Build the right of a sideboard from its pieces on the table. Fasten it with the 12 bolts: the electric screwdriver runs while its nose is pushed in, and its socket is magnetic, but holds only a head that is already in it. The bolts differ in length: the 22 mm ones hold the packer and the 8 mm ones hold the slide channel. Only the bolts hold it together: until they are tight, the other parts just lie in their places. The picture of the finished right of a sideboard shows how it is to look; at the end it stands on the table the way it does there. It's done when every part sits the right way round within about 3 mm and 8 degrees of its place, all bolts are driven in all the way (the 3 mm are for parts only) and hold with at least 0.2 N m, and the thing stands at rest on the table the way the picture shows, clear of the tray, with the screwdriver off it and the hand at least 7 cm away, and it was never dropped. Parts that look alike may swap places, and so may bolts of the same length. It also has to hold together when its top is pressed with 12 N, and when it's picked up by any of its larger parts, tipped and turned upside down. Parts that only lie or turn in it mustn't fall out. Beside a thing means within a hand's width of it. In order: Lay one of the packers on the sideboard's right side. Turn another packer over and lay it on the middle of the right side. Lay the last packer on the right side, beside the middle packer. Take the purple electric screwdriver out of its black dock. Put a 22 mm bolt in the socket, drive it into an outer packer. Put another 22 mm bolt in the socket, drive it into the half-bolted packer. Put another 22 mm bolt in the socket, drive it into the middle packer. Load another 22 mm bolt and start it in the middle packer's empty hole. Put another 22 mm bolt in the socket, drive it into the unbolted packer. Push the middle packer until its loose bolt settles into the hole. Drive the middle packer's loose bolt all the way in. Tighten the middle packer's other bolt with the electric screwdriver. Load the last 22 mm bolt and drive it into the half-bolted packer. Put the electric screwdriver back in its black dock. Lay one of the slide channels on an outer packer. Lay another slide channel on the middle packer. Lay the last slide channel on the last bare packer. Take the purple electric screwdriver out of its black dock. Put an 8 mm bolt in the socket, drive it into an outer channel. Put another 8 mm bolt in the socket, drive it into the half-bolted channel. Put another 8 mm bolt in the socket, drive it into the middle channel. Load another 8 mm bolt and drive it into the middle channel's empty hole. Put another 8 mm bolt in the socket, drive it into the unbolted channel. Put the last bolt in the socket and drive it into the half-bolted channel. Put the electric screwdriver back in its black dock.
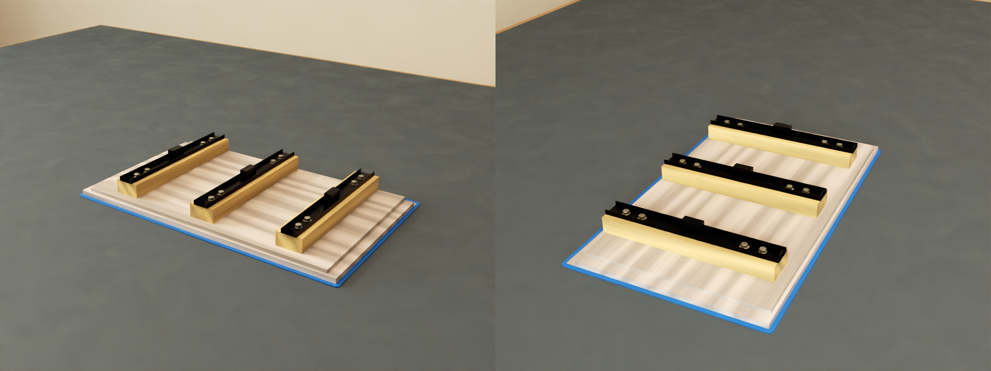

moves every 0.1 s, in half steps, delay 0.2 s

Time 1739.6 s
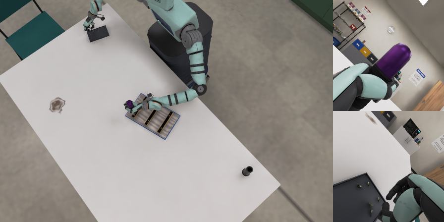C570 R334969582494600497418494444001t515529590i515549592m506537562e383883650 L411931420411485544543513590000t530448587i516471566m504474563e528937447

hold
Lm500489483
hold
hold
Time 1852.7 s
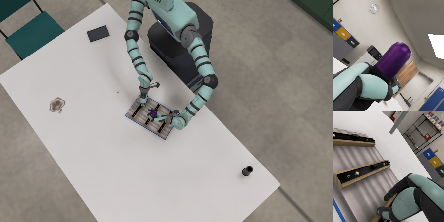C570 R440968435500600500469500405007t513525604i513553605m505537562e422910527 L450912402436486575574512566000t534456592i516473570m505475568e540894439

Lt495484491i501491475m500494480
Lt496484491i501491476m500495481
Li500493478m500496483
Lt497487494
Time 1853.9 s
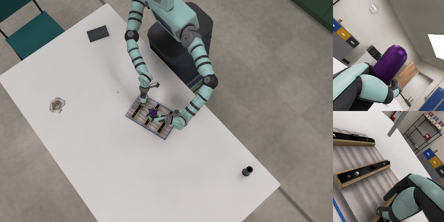C570 R440968435500600500469500405007t513525604i513554605m505537562e422910527 L450912402436486575574512566000t531458591i517466572m504467572e540894439

hold
Li500501484m500502485
hold
hold
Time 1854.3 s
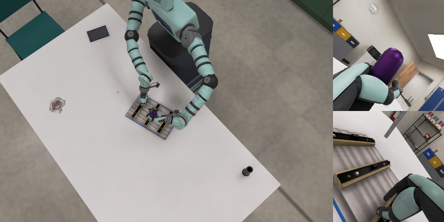C570 R440968435500600500469500405007t513525604i513554605m505537562e422910527 L450912402436486575574512566000t531460592i517465572m504466572e540894439

Lt499488495
hold
hold
hold
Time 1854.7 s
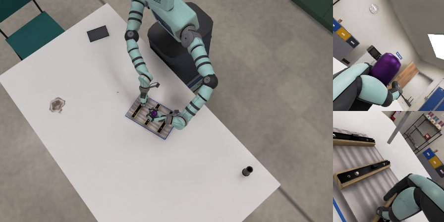C570 R440968435500600500469500405007t513525604i513554605m505537562e422910527 L450912402436486575574512566000t529462593i518464572m504466573e540894439

Lt500486494
Lt501485494m500500485
Lt502486494
Lt501487494
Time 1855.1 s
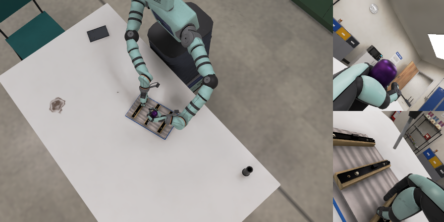C570 R440968435500600500469500405007t513525604i513554605m505537562e422910527 L450912402436486575574512566000t527460592i517466572m504470571e540894439

Lt501487494
Lt501489495m500497485
Lt500487494
Lt500488494
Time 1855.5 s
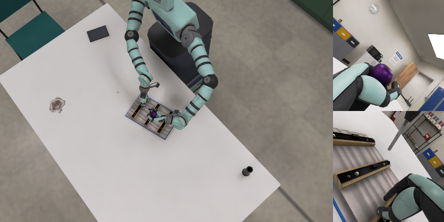C570 R440968435500600500469500405007t513525604i513554605m505537562e422910527 L450912403436486575574512566000t529459593i517466572m504471570e540894439

hold
Lt500491495
Lt499491496
hold
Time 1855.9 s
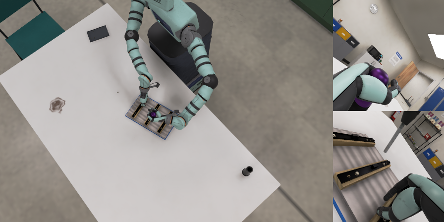C570 R440968435500600500469500405007t513525604i513554605m505537562e422910527 L450912402436487575574512566000t530456591i517466572m505472570e540894439

Lt498493496
Lt497493496
L500498504500500500500i499499496
Li500499497m500498496
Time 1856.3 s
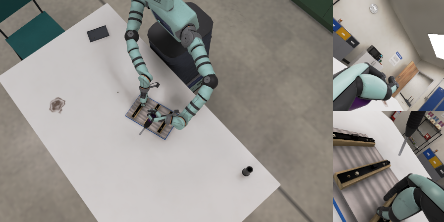C570 R440968435500600500469500405007t513525604i513554605m505537562e422910527 L450912403436487575574512566000t529447587i517466557m504468557e540894439

hold
hold
hold
hold
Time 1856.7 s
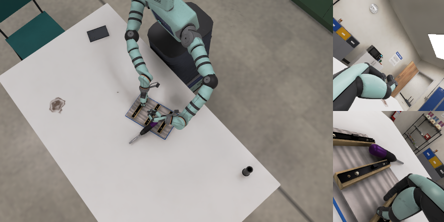C570 R440968435500600500469500405007t513525604i513554605m505537562e422910527 L450912403436486575574512566000t530446586i517465554m504466554e540895439

hold
hold
hold
hold
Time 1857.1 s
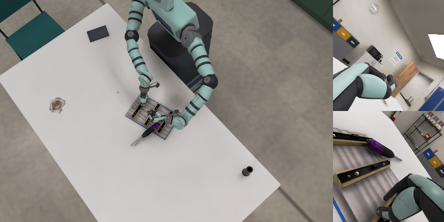C570 R440968435500600500469500405007t513525604i513554605m505537562e422910527 L450912403436486575574512566000t530446586i517465554m504466554e540895439

hold
hold
hold
hold
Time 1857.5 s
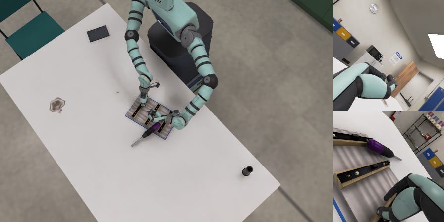C570 R440968435500600500469500405007t513525604i513554605m505537562e422910527 L450912403436486575574512566000t530446586i517465554m504466554e540895439

hold
hold
hold
hold
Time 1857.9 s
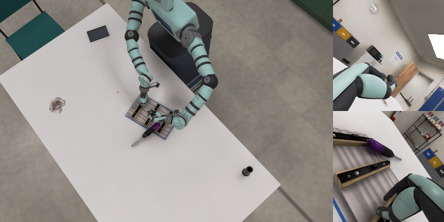C570 R440968435500600500469500405007t513525604i513554605m505537562e422910527 L450912403436486575574512566000t530446586i517465554m504466554e540895439

hold
hold
hold
hold
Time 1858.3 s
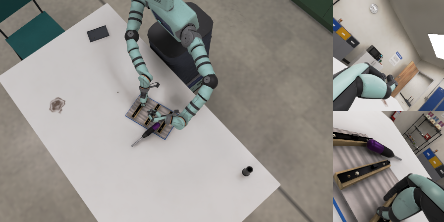C570 R440968435500600500469500405007t513525604i513554605m505537562e422910527 L450912403436486575574512566000t530446586i517465554m504466554e540895439

hold
hold
hold
hold
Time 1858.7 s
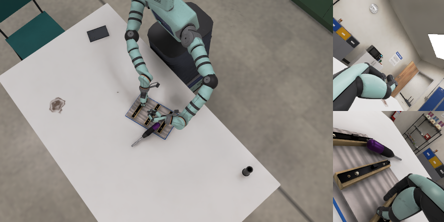C570 R440968435500600500469500405007t513525604i513554605m505537562e422910527 L450912403436486575574512566000t530446586i517465554m504466554e540895439

hold
hold
hold
hold
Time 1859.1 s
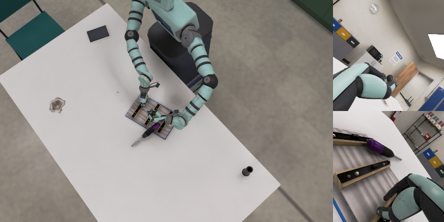C570 R440968435500600500469500405007t513525604i513554605m505537562e422910527 L450912403436486575574512566000t530446586i517465554m504466554e540895439

hold
hold
hold
hold
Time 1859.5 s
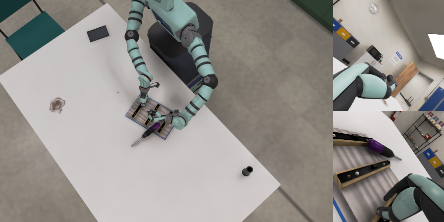C570 R440968435500600500469500405007t513525604i513554605m505537562e422910527 L450912403436486575574512566000t530446586i517465554m504466554e540895439

hold
hold
hold
hold
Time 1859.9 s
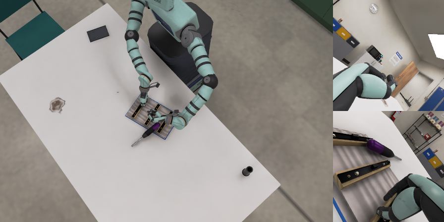C570 R440968435500600500469500405007t513525604i513554605m505537562e422910527 L450912403436486575574512566000t530446586i517465554m504466554e540895439

hold
hold
hold
hold
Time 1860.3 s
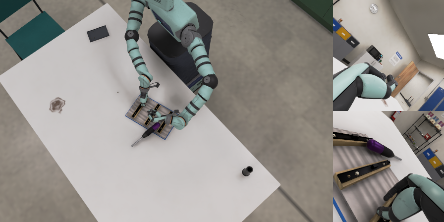C570 R440968435500600500469500405007t513525604i513554605m505537562e422910527 L450912403436486575574512566000t530446586i517465554m504466554e540895439

hold
hold
hold
hold
